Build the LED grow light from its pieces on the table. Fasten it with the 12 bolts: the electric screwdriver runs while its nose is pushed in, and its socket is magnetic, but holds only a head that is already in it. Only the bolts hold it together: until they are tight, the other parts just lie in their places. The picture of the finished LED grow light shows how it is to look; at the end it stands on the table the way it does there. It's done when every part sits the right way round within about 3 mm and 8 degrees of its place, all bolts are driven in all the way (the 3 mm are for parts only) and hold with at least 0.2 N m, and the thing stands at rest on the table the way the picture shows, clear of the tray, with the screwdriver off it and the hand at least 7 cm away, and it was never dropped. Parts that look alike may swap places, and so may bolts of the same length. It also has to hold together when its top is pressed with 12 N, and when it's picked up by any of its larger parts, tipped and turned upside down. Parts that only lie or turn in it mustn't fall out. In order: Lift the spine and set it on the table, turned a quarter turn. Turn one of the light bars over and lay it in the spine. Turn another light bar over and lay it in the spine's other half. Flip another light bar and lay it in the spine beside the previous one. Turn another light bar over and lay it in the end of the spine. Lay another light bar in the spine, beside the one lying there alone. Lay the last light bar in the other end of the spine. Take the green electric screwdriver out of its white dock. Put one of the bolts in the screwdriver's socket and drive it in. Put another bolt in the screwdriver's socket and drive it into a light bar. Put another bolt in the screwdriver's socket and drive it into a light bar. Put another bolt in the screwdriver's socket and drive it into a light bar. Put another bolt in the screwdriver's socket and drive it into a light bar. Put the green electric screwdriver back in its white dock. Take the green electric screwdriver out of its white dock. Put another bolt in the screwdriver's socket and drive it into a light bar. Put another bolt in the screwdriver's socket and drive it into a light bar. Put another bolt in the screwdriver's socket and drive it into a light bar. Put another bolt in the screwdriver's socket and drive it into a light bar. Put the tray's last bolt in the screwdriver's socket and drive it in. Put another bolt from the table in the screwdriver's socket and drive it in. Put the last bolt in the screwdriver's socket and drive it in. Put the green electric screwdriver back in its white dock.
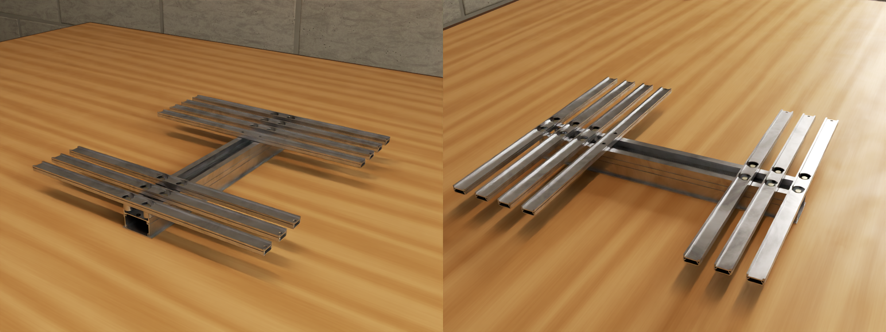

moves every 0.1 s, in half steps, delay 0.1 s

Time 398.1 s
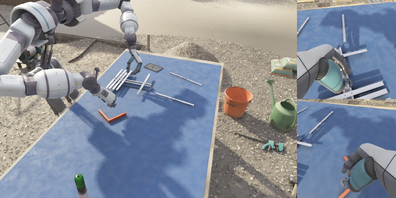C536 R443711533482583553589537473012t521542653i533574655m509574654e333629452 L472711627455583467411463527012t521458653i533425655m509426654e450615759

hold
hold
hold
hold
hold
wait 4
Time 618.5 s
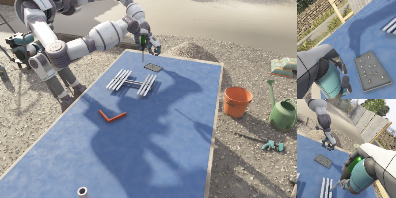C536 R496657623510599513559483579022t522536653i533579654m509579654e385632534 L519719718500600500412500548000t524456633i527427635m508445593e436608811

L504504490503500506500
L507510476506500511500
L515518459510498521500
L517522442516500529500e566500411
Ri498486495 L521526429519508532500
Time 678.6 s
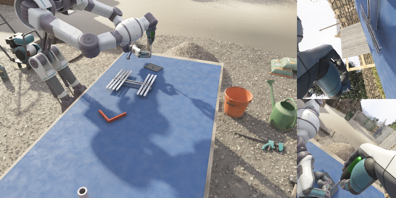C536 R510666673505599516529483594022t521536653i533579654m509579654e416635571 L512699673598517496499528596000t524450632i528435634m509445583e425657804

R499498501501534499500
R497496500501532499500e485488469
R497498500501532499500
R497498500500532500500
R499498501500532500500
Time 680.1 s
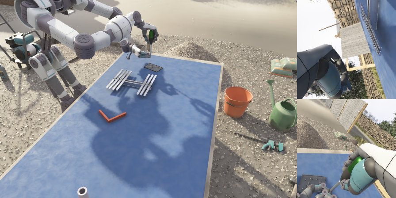C536 R510666673516598508589482542022t521536653i533579654m509579654e413634564 L512699673598517496499528596000t525450633i528434634m509445583e425657804

R500498503499532499500e515502520
R499498504499532501500
R500498503499532501500
R500496503497534500500 Li500502499
R499498501499534499500
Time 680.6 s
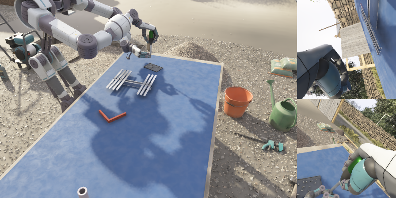C536 R510666673517598502598483512022t521536653i533579654m509579654e416636570 L512699673598517496499528596000t525450633i528435634m509445583e425657804

R499498501499532499500
R499498501499532501500t502525492e516498532 Lt500497499
R500498503499532501500
R500498503499530501500
R499500501499520501500
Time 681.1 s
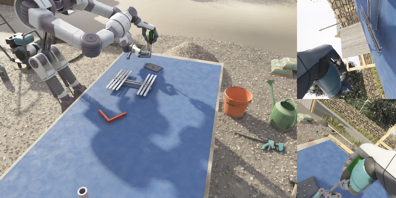C536 R510666673518598498598482487022t521536653i533579654m509579654e420637578 L512699673598517496499528596000t524450633i528435635m509445583e425657804

R499496501
R499494501
R500492500
R500488500t503524492
R500484500
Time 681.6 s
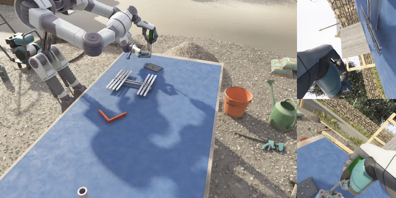C536 R510666673517598497597483481022t521536653i533579654m509579654e421636580 L512699673598517496499528596000t524449633i528435634m509445583e425657804

R499478501
R497472500e506480500 Lt500497498i500502499
R499472499t502525492 Lt501496498i501503499m500499498
R499478499 Lm500499497
R500490500 Lm500499497
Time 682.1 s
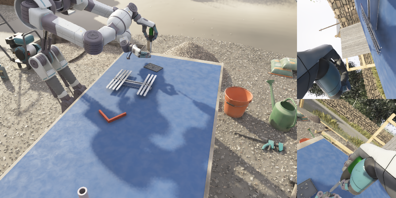C536 R510660673517599497597483481022t521536653i533579654m509579654e421633579 L512699673598517496499528596000t524449633i528435634m509445582e425657804

Li500503499m500500498
Lt500495498m500500498
hold
Li501504498
Lt501495497
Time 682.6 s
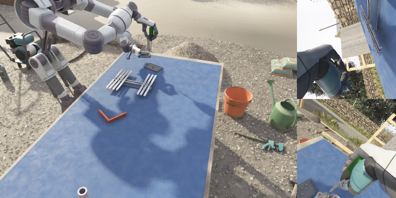C536 R510659673517599497597483481022t521536653i533579654m509579654e422633580 L512699673598517496499528596000t524449633i528435635m509444579e425657804

hold
hold
hold
Rt503524492
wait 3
Rt502525492
hold
Lt501494497
R500494497 Lt502489494i502510495m500500502
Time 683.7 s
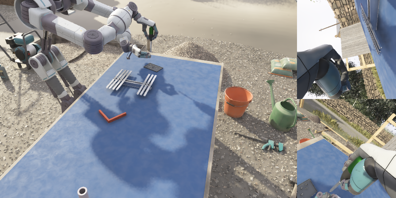C536 R510659673517599497597483481022t521536653i533579654m509579654e422633580 L512699673598517496499528596000t524449633i529436634m509444579e425657804

R501486490 Lt502485491i502513492
R501476476 L499502496500500503500t502488493i500510494
R499470460 L496502490497498509500t500496498i497502499m500501503
R495468442e481482454 L490506479495496517500t502498499i500502499m500501504
R489470425 L484508468491494527500t503503500i500497500m500501506
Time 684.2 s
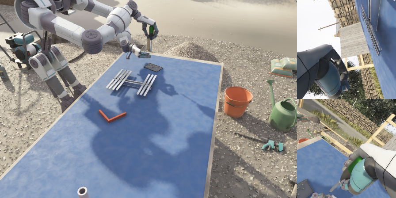C536 R510654664517599496597483481022t521536653i533579654m509579654e419630574 L510700671597525497495530595000t522447633i529436635m509446584e426657803

R484484415500496500500 L478514454488492538500t502507500i499492500m500500509
R481504413500490500500e450504422 L473518444485490550500t502507500i499492501
R487524418500482500500t503524492 L469522434484490557500i499495501m500500505e542498454
R494534425500476500500 L470522433483490558500
R502546435500468500500 L472522431483488558500
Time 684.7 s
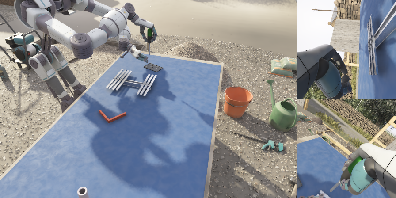C536 R507657646517598498598482492022t521536653i533579654m509579654e407632555 L504707658580560499475535590000t525455633i527428635m509446593e434658793

R506554442500462500500 L472524431483488558500e541496443
R509558445501460501500t502525492 L470524433481488560500
R510560446503460500500e445512453 L473524435481488560500
R512560447503458500500 L473526435483490561500
R512560447501458499500 L476528435483490558500
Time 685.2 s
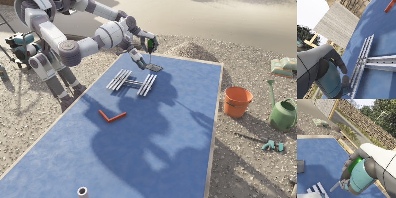C536 R509671632517599503595483526022t521536653i533579654m509579654e393635543 L495714640540591493449529581000t525455633i527428636m509446593e442658779

R510560446501458499500 L476532438483490558500
R512558447503460500500 L478534442483490556500
R512548453503464500500 L482532452484490546500e513506460
R509544462501470499500t503524492 L485538464488492536500
R505532472501478499500 L491534478492496523500
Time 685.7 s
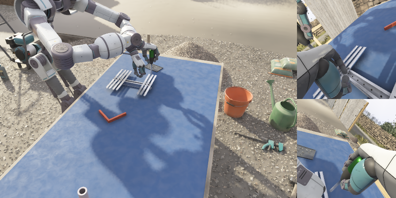C536 R511685620515598509582482555022t521536653i533579654m509579654e387638538 L488724626500598482433513573000t525455633i527428636m509446593e446660768

R502520483500486500500 L493530487496498513500
R503508491 L497522494
R501500499500498500500 L499514499499500501500
R500498500 L500506500
hold
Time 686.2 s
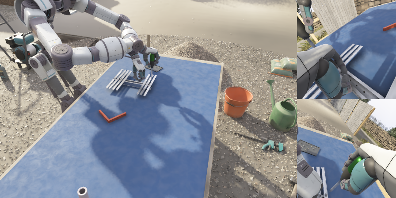C536 R512688618515598511578482560022t521536653i533579654m509579654e387639538 L487729624494598480432510573000t525455633i527428636m509446593e446662766

hold
hold
hold
hold
hold
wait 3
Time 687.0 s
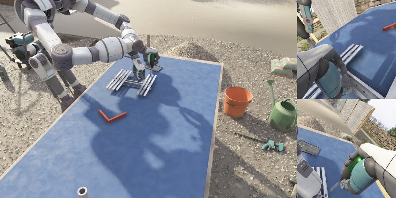C536 R512688618515598510578482560022t521536653i533579654m509579654e387639538 L487729624494598480432510573000t525455633i527428636m509446593e446662766

hold
hold
hold
hold
hold
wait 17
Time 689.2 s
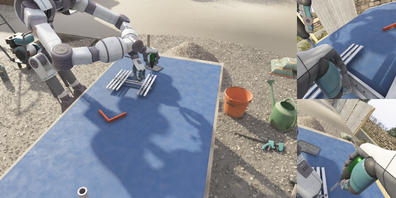C536 R512688618515598510578482560022t521536653i533579654m509579654e387639538 L487729624494598480432510573000t525455633i527428636m509446593e446662766

hold
Rt502524492
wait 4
R499500499
R497504500
R497510500e501498499
R499512501
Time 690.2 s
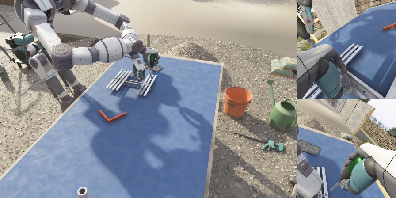C536 R512689618515598510578482560022t521536653i533579654m509579654e386639538 L487729624494598480432510573000t525455633i527428636m509446593e446662766

R500510500i498485495
R500508500
R499510499
R497512500
R497512500
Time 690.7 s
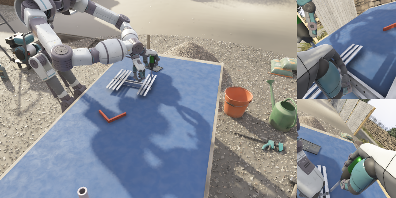C536 R512693618515598510578482560022t521536653i533579654m509579654e386640538 L487729624494598480432510573000t525455633i527428636m509446593e446662766

R499510501
R500510500
R500510500
R499510499
R497510500
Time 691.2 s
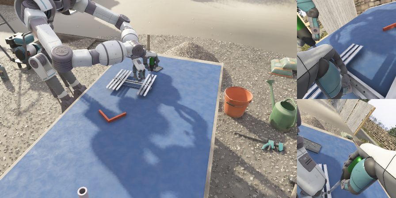C536 R511696618515598511578482560022t521536653i533579654m509579654e386642539 L487729624494598480432510573000t525455633i527428636m509446593e446662766

R497510500
R500508500
R500506500
R500504500
R500502500500500503500
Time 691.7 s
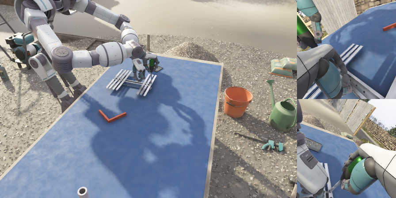C536 R511698618515598511578482560022t521536653i533579654m509579654e386643539 L487729624494598480432510573000t525455633i527428636m509446593e446662766

R500500500
R500500500500500500500
hold
hold
R500500500
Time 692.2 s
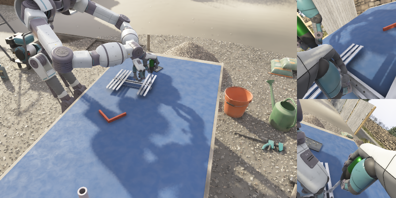C536 R511699618514598511578482560022t521536653i533579654m509579654e386643539 L487729624494598480432511573000t525455633i527428636m509446593e446662766

hold
R500502500
R499498499
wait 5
Rt503525492m500489496
hold
hold
hold
hold
Rt503524493
Ri498486495
hold
Rm499490496
hold
hold
